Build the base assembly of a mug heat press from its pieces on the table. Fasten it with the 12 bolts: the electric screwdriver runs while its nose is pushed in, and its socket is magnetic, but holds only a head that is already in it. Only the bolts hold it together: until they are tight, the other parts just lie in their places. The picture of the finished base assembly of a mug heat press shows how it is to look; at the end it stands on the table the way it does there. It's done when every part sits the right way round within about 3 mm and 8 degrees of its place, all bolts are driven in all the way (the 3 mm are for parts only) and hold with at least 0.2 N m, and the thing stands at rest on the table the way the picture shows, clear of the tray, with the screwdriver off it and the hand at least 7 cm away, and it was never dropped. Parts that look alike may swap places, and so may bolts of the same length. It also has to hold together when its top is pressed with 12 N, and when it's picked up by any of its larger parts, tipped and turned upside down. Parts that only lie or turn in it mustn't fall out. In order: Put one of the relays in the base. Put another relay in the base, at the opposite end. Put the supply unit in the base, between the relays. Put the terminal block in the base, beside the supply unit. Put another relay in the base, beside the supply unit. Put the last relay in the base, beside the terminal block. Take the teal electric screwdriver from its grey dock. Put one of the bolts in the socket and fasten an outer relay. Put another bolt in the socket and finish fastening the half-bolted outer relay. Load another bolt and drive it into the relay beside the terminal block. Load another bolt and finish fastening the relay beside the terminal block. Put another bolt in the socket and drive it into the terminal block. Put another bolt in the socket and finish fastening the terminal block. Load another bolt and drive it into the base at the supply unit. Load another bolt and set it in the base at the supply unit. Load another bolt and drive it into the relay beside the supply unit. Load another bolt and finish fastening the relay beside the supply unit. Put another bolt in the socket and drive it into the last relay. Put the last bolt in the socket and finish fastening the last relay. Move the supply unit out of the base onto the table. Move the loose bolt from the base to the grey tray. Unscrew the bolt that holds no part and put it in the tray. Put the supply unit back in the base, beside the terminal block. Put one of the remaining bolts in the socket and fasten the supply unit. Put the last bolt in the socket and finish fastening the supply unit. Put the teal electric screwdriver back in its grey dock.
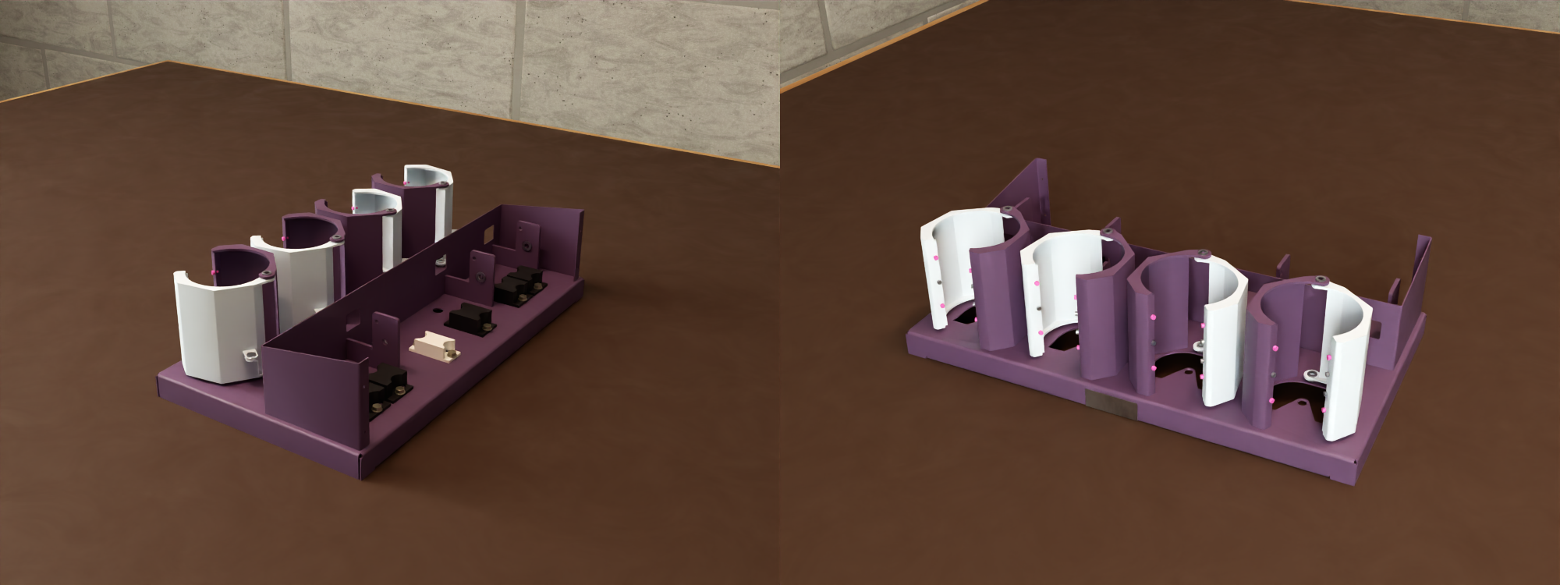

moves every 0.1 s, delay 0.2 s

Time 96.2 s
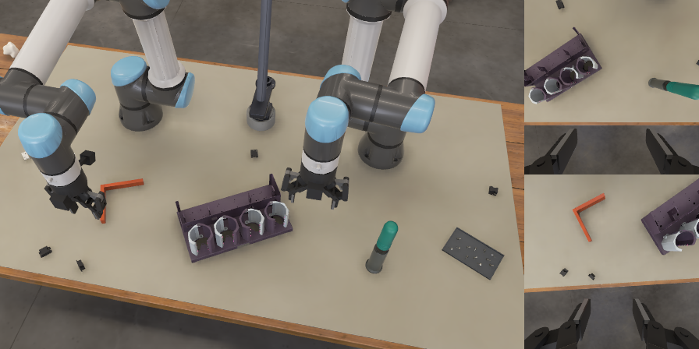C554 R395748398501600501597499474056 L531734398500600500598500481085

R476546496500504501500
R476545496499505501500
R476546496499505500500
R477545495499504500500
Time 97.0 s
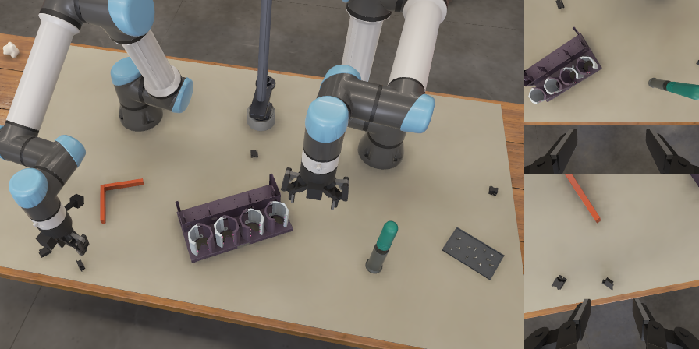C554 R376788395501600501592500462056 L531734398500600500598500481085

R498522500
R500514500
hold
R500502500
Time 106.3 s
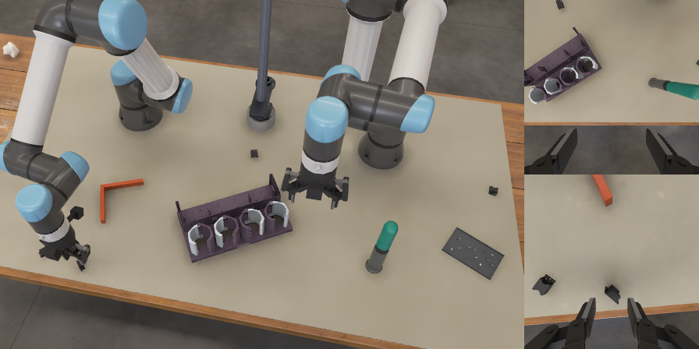C554 R374800395501600501597499478043 L531734398500600500598500481085

R498502498500457500500
R499501499500456500500
R499501499500457500500
R499502499500457500500
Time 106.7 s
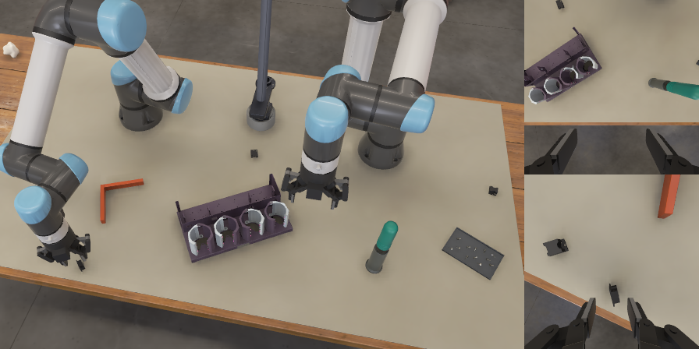C554 R373801394501600501592499538043 L531734398500600500598500481085

R499502499500457500500
R498502499499457500500
R498502498499457500500
R499502498500457500500
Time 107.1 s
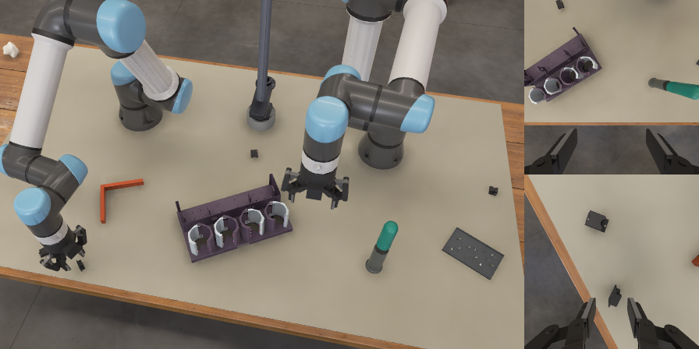C554 R372802394501600501550499586043 L531734398500600500598500481085

R499501498500458500500
R499501499500462500500
R499501499500467500500
R499503500500474500500
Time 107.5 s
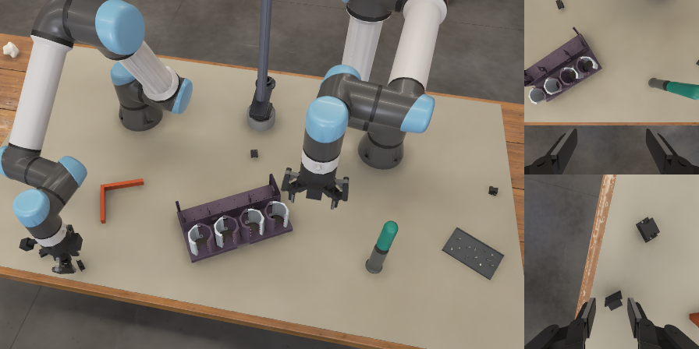C554 R372802393501600501487499599043 L531734398500600500598500481085

R499507500500482500500
R500511500
R500514500500498500500
R500513500
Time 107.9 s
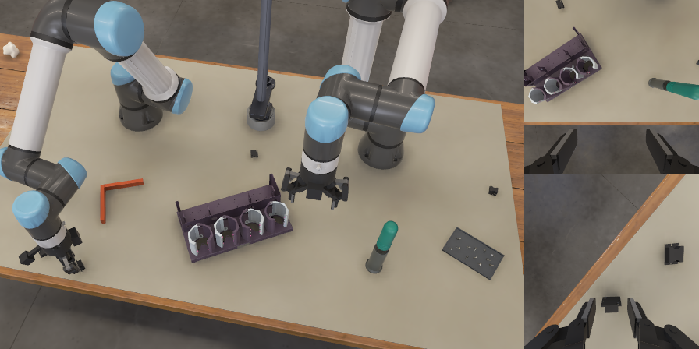C554 R371804393501600501449499586043 L531734398500600500598500481085

R500510500
R501505500
R500503500499500500486
hold
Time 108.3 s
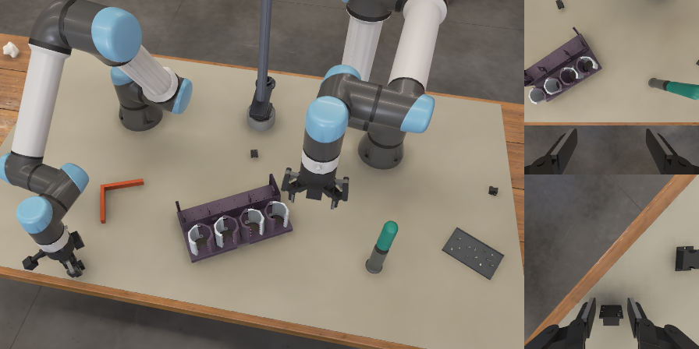C554 R371809393501600501448499585043 L531734398500600500598500481085

R500500500
hold
R500500500500500500490
R500500500500500500490
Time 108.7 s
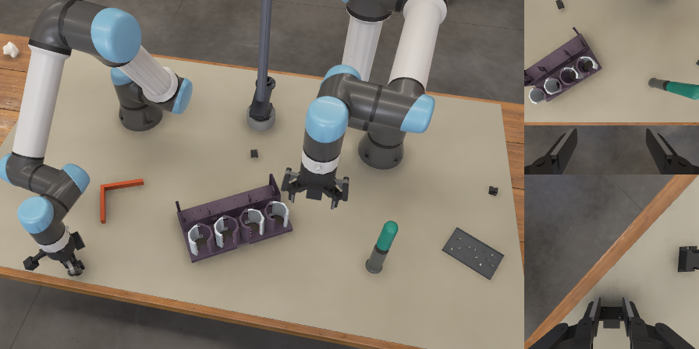C554 R371810393501600500448500585030 L531734398500600500598500481085

R500500500500500500490
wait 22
R500496500
R500487500
R500479499
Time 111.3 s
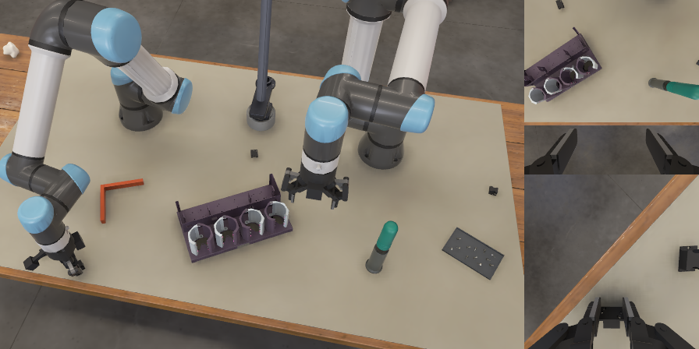C554 R371810393501600500448500585029 L531734398500600500598500481085

R500474499
R500475500
R500480501
R500489501501500500500
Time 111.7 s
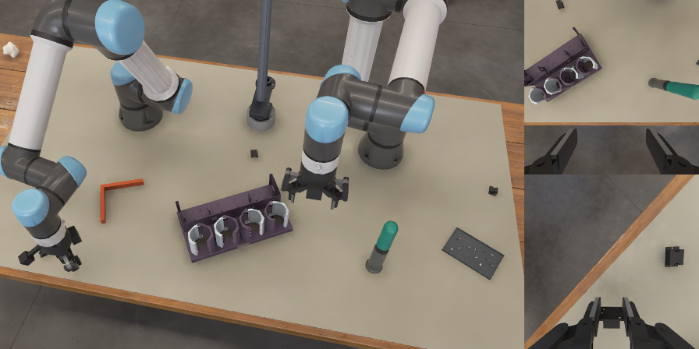C554 R371801392501600500448500585029 L531734398500600500598500481085

R500495500
hold
hold
hold
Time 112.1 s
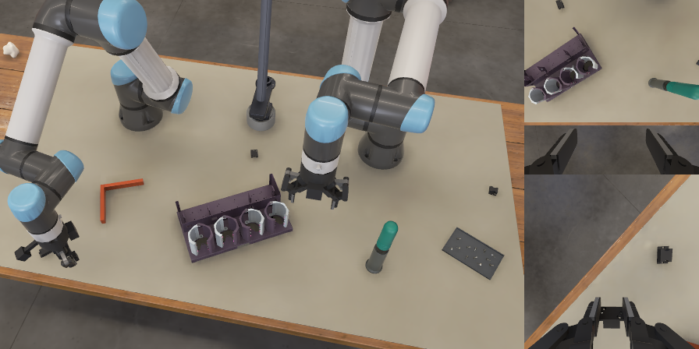C554 R371796393501600501448500585029 L531734398500600500598500481085

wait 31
R505498504500502499500 L495501504501503502460
R513495512501505496500 L485504511501508505460
R522490521502508493500 L474507520502514508460
R531487529503511490500 L464510528502520512476
R538485534503513488500 L458511532502523515500
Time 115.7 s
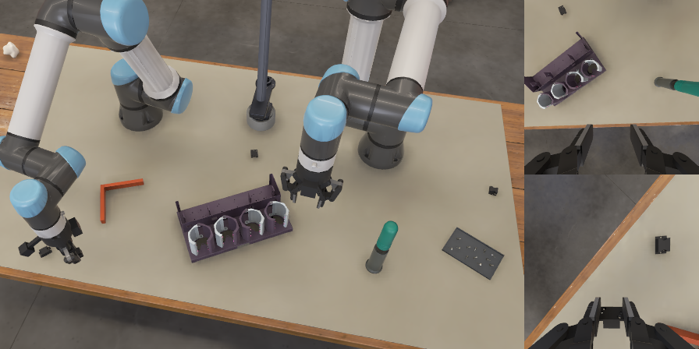C554 R375795396504600501452501588029 L526735401495600501596505473042

R540484537504514488500 L457511533501524516500
R540484537506514488500 L457510533500524517500
R540484538506514487500 L456510536499524518500
R539484538507514487500 L456511536497523518500
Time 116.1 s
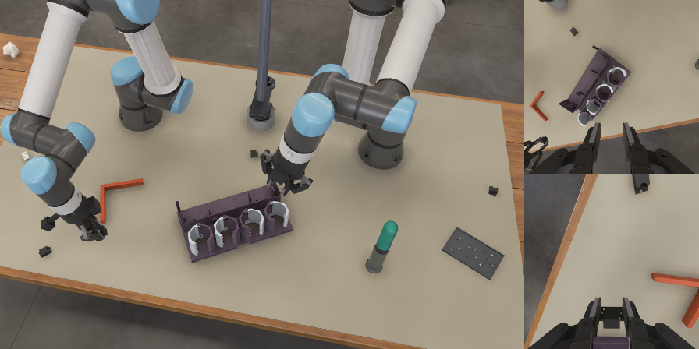C554 R391788411520598503471503596029 L509740415477597508579524443030

R538484538508514487500 L456511535496522519500
R538484537508513487500 L456511534495522519500
R538484536508513488500 L456510533494521520500
R538484536509512488500 L457510533493520520500
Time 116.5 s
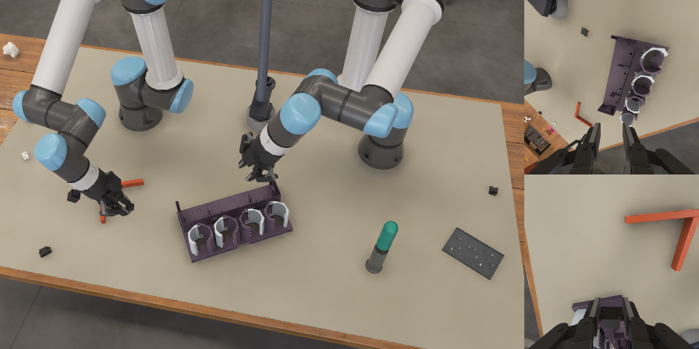C554 R408782427538592506492497600029 L489745430457589516546537419030

R539484537510512488500 L457511534491520521500
R539483537511512488500 L459512533491518520500
R539483536511511488500 L460513530492515518500
R536485533511510489500 L464515525494510514500
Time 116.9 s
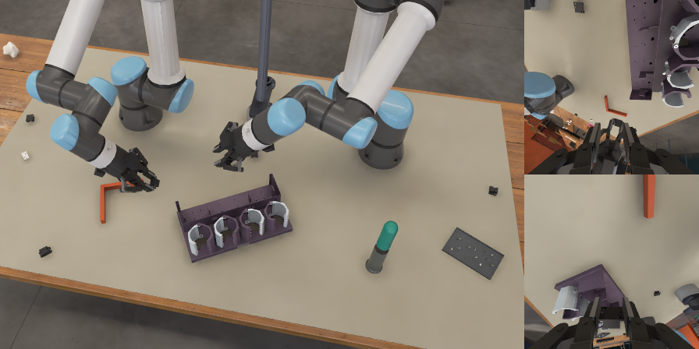C554 R425775443554584509509484598029 L470749445439576522509534406030

R531486529510509490500 L469518519496506509500
R524489523507506492500 L476517513498503505500
R516492515505504495500 L484514507
R509496508504502497500 L491509503
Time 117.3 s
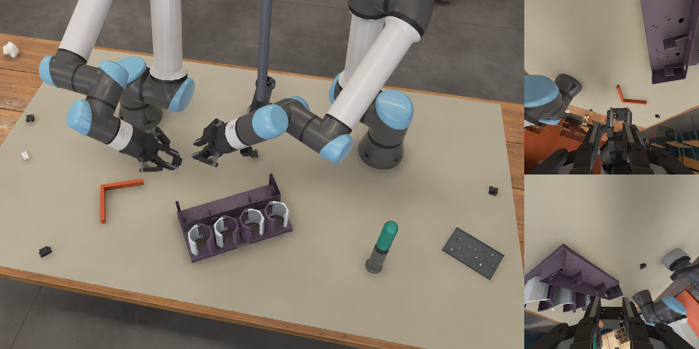C554 R440768456567573511520468593029 L456756455431568525490526404030

R504498503
hold
hold
R499500500
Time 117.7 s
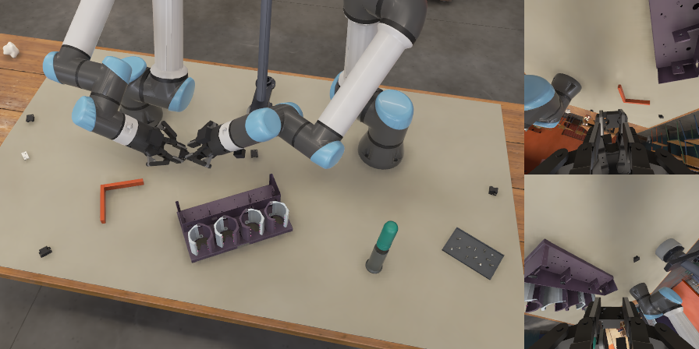C554 R443767460570570512521464591029 L453759456430567526490526404030

L500500500
R500500500
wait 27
L500501500
L497504501
L492507502501500500500
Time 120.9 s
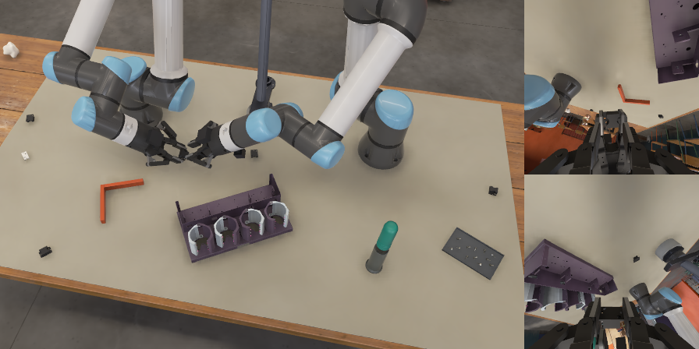C554 R443767460570570512521464591029 L453759456430567525490526404030

L491509503
L492508503
L494505502
hold
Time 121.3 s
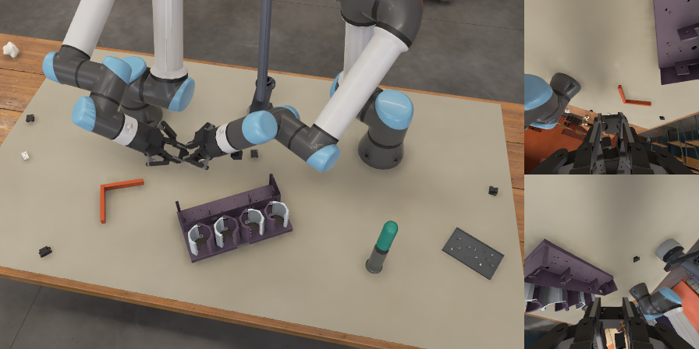C554 R443767460570571512521464591029 L450762457430567526490527404030

hold
L500500500500500500489
hold
hold
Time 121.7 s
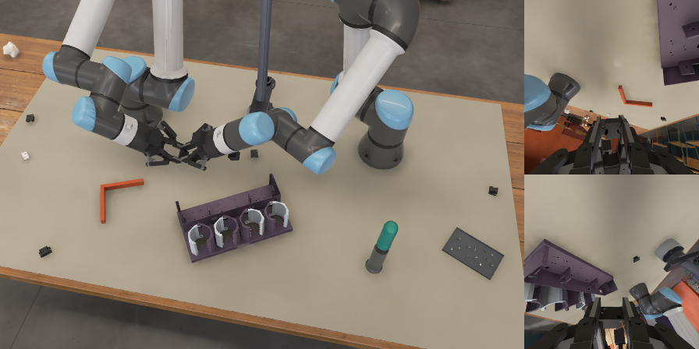C554 R443767460570570512521464591029 L449763458430567526490527404030

L500500500500500500497
hold
L500500500500500500508
L500500500500500500490
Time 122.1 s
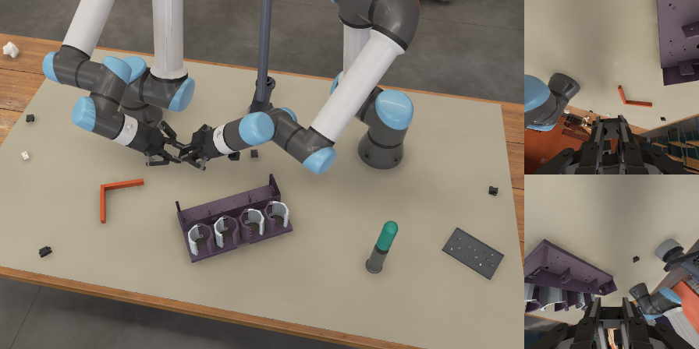C554 R443767460570570512521464591029 L449763457430567526490527404020

hold
hold
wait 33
R500500500500501500515
R500500500500501500513
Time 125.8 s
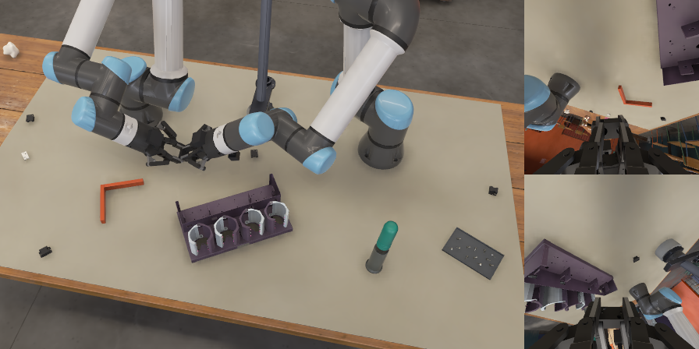C554 R443767460570570512521464591029 L449763457430567526490527404020

hold
hold
R496496499 L504496499
R490489498 L511489496
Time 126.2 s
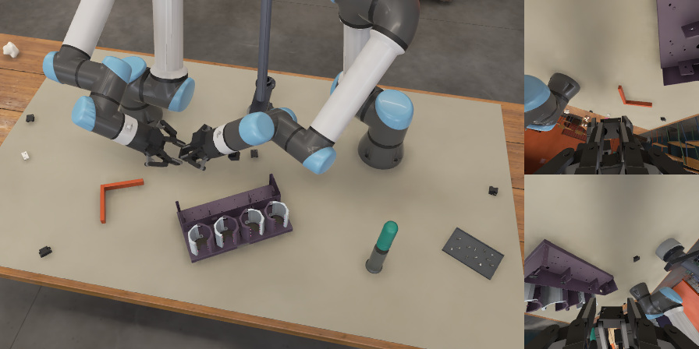C554 R443767460570570512521464591042 L449763457430567526490527404020

R483483497 L512492489498497492500
R478480495 L508506481495493478500
R474479490 L501519476492489468500
R470480486 L496528475489486463500
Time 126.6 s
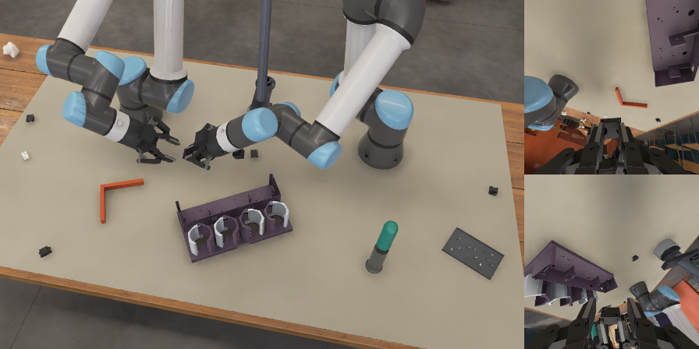C554 R438761459570571511522464591042 L452761454435573522495526403020

R470483483 L493532474486484462500
R474487484 L492532475484484464500
R479490487 L494533479485487470500
R485493491500499499500 L496534484489491480500
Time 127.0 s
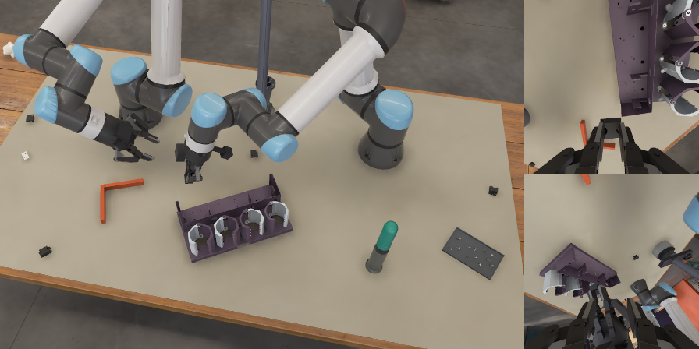C554 R425753453570571511522464591042 L450773443479598500524505403020

R492496495 L499535489494495490500
L501533493497498496500
R500500499 L501531496
L501528498
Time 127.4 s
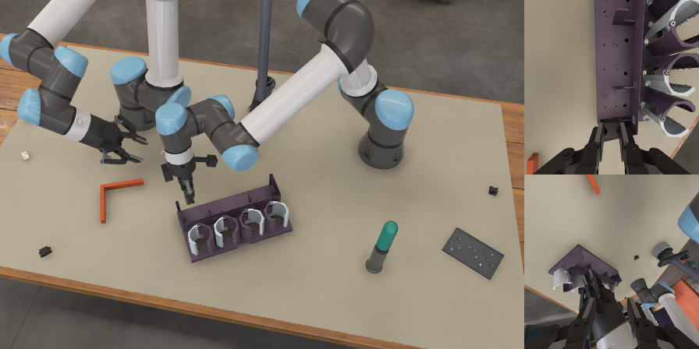C554 R420750449570570511521464591042 L449788436505599487534486407020

R500500500 L500523499
L500518499
L500510499
L500504499
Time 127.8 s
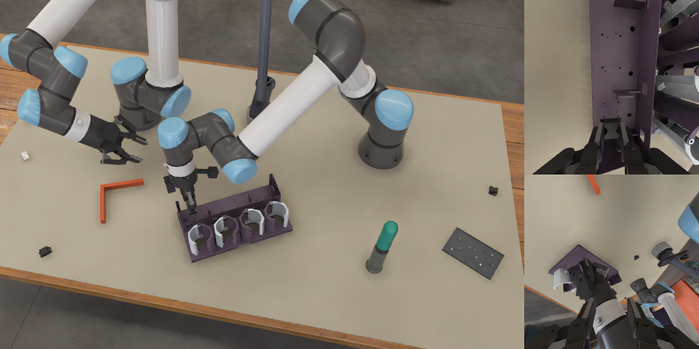C554 R420750449570570512521464591042 L449799436506599486534485407020

L500501500
hold
hold
hold
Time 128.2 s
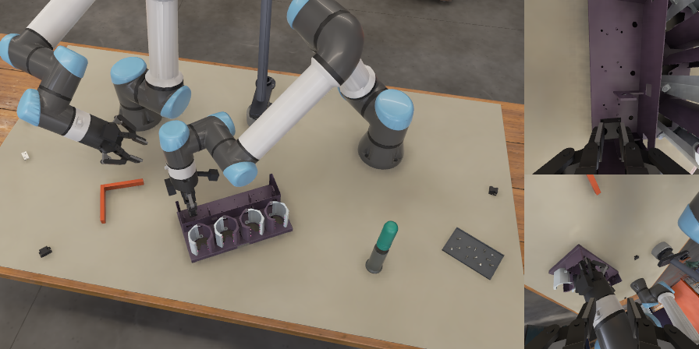C554 R420750449570570512521464591042 L450801435505599486534485407020

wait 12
L501502499
L501505498500500499500
L501506498
L501505499
L500503499
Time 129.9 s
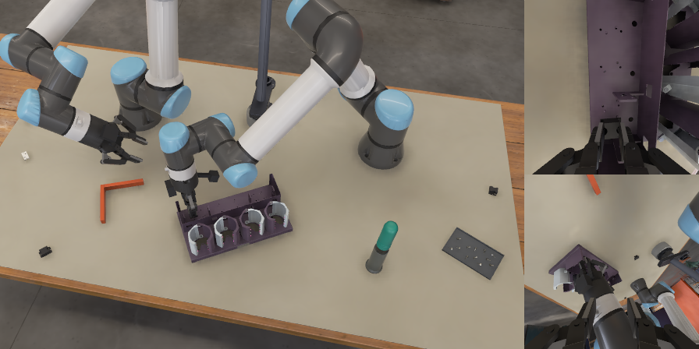C554 R420750449570570512521464591042 L450802435506599486534485407020

L500503500
L500503500
L500503500
L500503500
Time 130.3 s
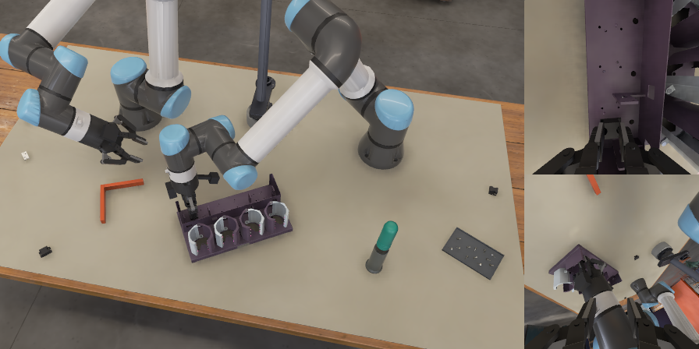C554 R420750449570570512521464591042 L450804435506599486534485407020

L500503500
hold
hold
hold
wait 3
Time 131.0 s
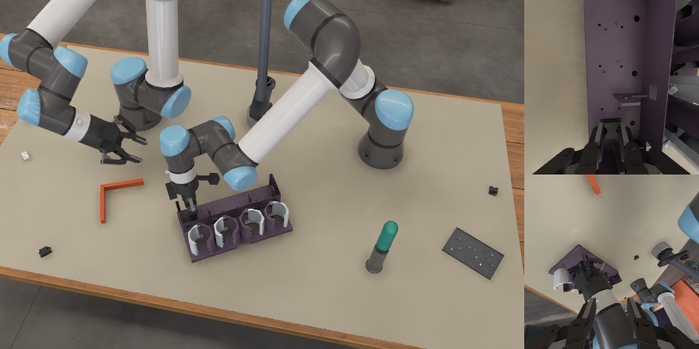C554 R420750449570570512521464591042 L450805435506599486534484407020

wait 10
L500502500500500500509
hold
L500501500499500499508
L500501501498500499500
L500501501497500499500
L500501501497500499500
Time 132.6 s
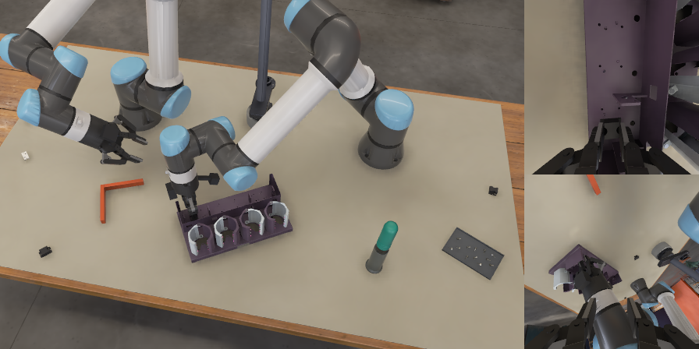C554 R420750449570570512521464591042 L450805435506599485534484407020

hold
hold
L501501500500500500514
L501501500500500500506
